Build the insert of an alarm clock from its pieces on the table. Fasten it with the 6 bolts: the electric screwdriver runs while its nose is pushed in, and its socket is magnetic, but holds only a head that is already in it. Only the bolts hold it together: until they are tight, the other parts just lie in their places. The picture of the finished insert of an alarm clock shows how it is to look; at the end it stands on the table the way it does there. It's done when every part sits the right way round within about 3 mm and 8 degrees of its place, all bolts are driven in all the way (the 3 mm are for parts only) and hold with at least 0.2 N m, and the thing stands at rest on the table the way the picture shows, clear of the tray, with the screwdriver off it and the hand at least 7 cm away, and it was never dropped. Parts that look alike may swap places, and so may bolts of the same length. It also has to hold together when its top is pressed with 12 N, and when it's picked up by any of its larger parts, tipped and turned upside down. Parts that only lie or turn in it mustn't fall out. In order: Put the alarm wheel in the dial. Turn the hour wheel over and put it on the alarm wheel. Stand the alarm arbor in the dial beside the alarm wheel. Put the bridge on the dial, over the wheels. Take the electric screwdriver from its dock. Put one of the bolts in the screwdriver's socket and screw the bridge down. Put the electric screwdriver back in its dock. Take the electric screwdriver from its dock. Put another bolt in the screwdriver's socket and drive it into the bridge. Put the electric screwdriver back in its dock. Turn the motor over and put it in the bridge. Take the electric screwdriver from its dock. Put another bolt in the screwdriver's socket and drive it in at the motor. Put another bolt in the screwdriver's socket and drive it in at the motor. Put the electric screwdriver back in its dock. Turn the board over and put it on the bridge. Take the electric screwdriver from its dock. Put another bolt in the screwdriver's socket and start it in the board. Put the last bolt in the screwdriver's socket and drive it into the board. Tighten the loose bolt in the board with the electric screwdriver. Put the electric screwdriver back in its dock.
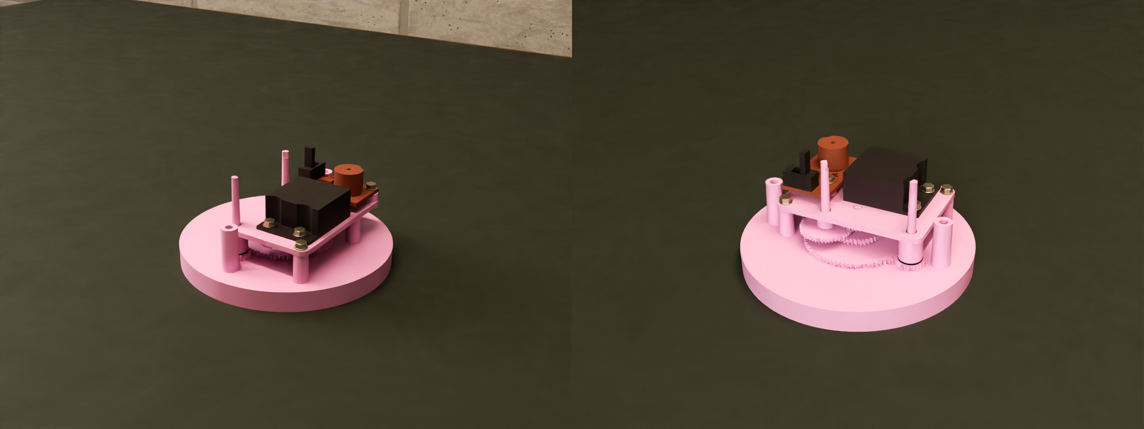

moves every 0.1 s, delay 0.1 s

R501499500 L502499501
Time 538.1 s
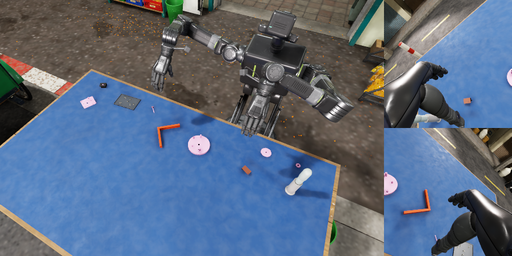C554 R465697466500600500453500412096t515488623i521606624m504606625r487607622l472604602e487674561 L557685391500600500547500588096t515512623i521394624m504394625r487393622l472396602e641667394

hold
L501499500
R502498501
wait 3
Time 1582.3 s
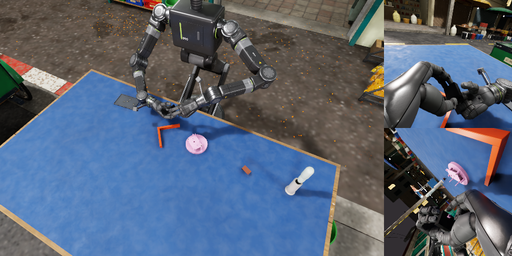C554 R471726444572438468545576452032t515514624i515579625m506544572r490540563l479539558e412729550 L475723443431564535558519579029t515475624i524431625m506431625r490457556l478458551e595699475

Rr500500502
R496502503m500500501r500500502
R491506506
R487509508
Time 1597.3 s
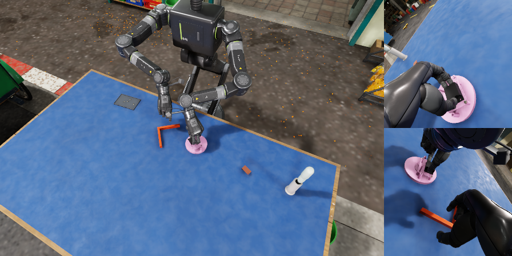C554 R466744449500600500512500401032t515514624i515579625m506543574r490540566l479539559e405684528 L499751413501600498454503589029t516474624i524431625m506430625r490457556l478458551e562700464

L501499502
L500499503
L499499503
L498499502
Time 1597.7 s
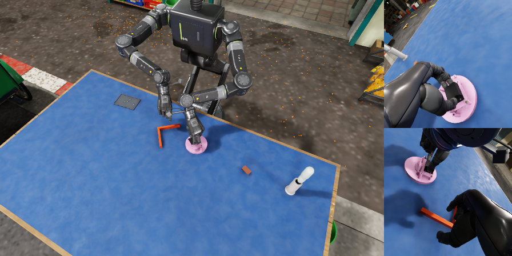C554 R466744449500600500512500401032t515514624i515579625m506543574r490540566l479539559e405684528 L499751414501600498454503589029t516474624i524431625m506430625r490457556l478458551e562700464

L499499500m500504499
hold
hold
L500499501
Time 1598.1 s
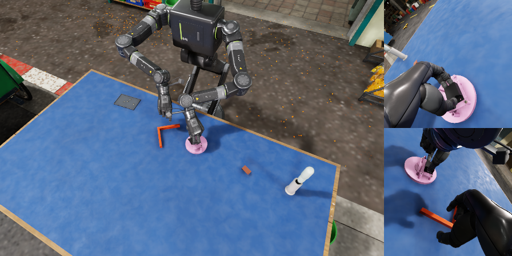C554 R466744449500600500512500401032t515514624i515579625m506543574r490540566l479539559e405684528 L499752414501600498454503589029t516474624i524431625m506430625r490457556l478458551e562700464

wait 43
L499499501501500499500
L498499501
L498499500501500499500
L500500500
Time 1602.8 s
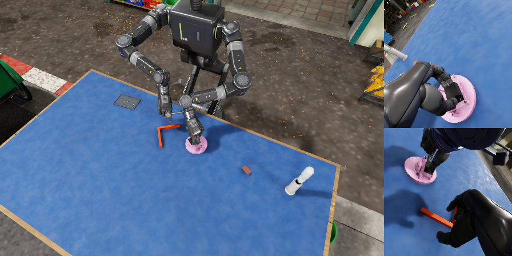C554 R466744449500600500512500401032t515514624i515579625m506543574r490540566l479539559e405684528 L498752413502600499454502589029t516474624i524431625m506430625r490457556l478458551e561700464

L500501501
L500501501
hold
hold
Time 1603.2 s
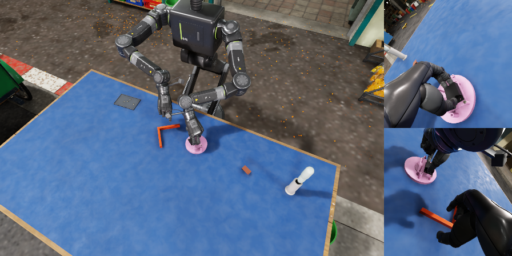C554 R466744449500600500512500401032t515514624i515579625m506543574r490540566l479539559e405684528 L498753413502600499454502589029t516474624i524431625m506430625r490457556l478458551e560700464

L499499501
L498499500
hold
hold
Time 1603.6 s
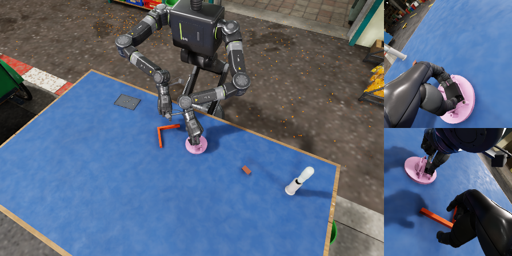C554 R466744449500600500512500401032t515514624i515579625m506543574r490540566l479539559e405684528 L498753413502600499454502589029t516474624i524431625m506430625r490457556l478458551e560700464

L500499501m500504498
L501500501
hold
L501498502
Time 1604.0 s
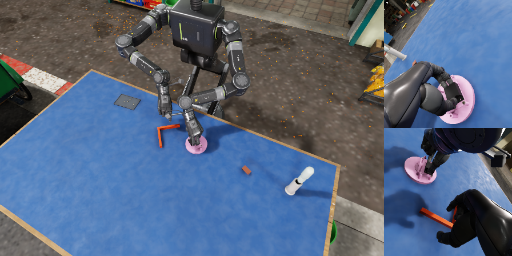C554 R466744449500600500512500401032t515514624i515579625m506543574r490540566l479539559e405684528 L498753413502600499454502589029t516474624i524431625m506431624r490457556l478458551e560700464

hold
L500498502
hold
hold
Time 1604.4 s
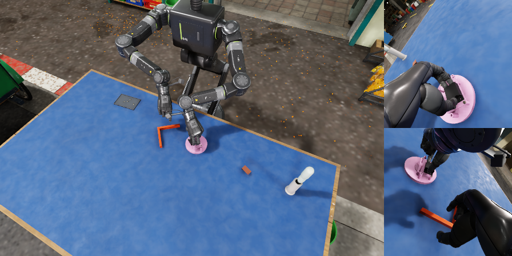C554 R466744449500600500512500401032t515514624i515579625m506543574r490540566l479539559e405684528 L498753413502600499454502589029t516474624i524431625m506431624r490457556l478458551e560700464

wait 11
Lm499504499
hold
hold
Lm500504499
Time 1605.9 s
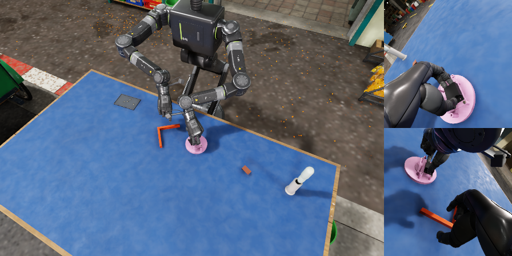C554 R466744449500600500512500401032t515514624i515579625m506543574r490540566l479539559e405684528 L498753413502600499454502589029t516474624i524431625m506430625r490457556l478458551e560700464

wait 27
L500498501
L501497502501500502500
hold
L500499501i499504500
hold
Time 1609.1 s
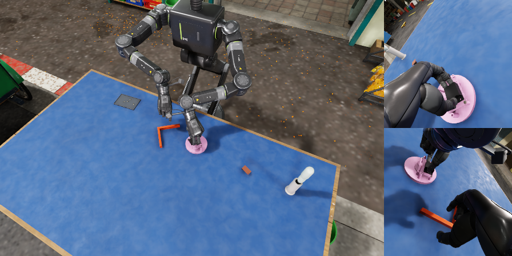C554 R466744449500600500512500401032t515514624i515579625m506543574r490540566l479539559e405684528 L499753413501600500454500589029t516474624i524431625m506430625r490457556l478458551e561700464

L498499500
hold
hold
L499499501
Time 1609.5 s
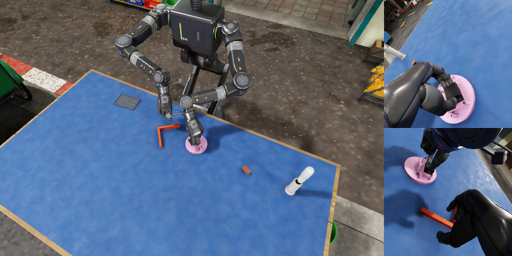C554 R466744449500600500512500401032t515514624i515579625m506543574r490540566l479539559e405684528 L498753413501600500454500589029t516474624i524430626m506430625r490457556l478458551e561700464

hold
L500500502
L501500502t500491498
hold
L501499503
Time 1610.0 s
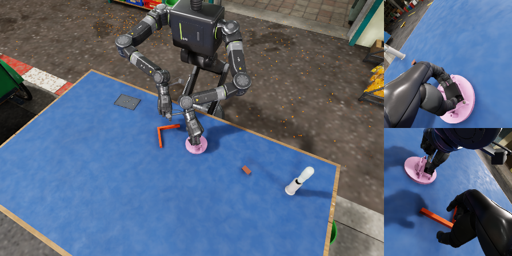C554 R466744449500600500512500401032t515514624i515579625m506543574r490540566l479539559e405684528 L498753413501600500454500589029t516474624i524430626m506431624r490457556l478458551e561701464

hold
L501500502
Lt500492498
hold
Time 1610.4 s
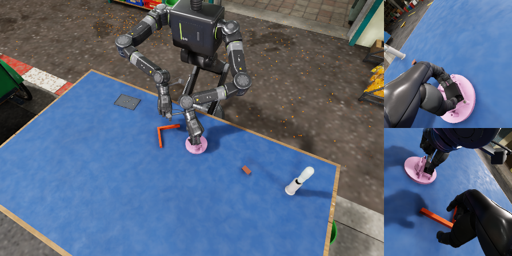C554 R466744449500600500512500401032t515514624i515579625m506543574r490540566l479539559e405684528 L499753413500600500454500589029t516474624i524430626m506430625r490457556l478458551e562701464

hold
hold
hold
Lm500503499
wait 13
Lt499492498
hold
hold
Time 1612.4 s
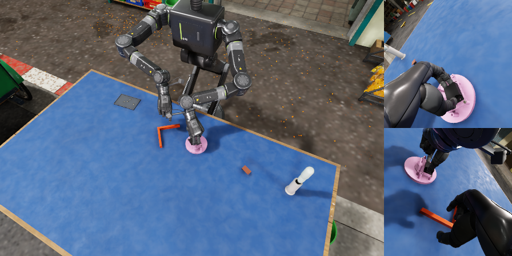C554 R466744449500600500512500401032t515514624i515579625m506543574r490540566l479539559e405684528 L499753413500600500454500589029t515474624i524430626m506430625r490457556l478458551e562701464

Li500505499
hold
hold
hold
